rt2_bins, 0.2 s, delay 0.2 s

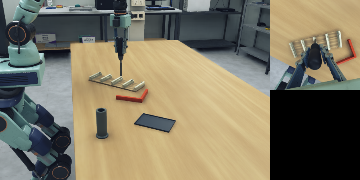R 502 116 950, 1 3 -100, 75 -67 -1, 32. Base. Camera 250 -1295 1330, 21 89 -40, 97 -22 2

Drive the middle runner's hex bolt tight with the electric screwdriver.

0 128 127 127 128 128 128 255 128 128 128
